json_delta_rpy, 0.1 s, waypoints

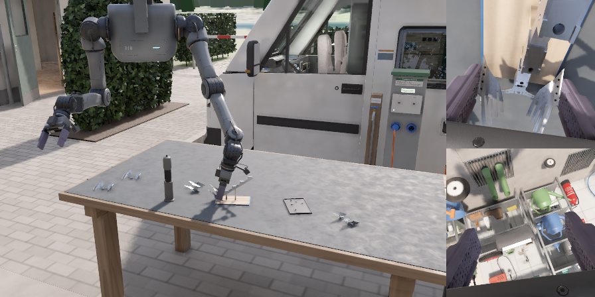R 508 -370 312, 74 -20 -65, 41 89 19, 94. L 476 331 40, -6 -25 -97, 98 -21 -1, 83. Base. Camera 2205 169 820, -95 10 -31, 11 99 -1

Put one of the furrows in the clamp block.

{"right": {"position": {"x": 0.1, "y": -0.3, "z": 0.2}}, "left": {"position": {"x": -0.6, "y": 1.4, "z": -2.9}, "rotation": {"roll": 0.0, "pitch": -0.1, "yaw": 0.1}, "grip": 0.78}, "base": {"forward": 0.5, "left": 0.0, "turn_left": 0.0}}
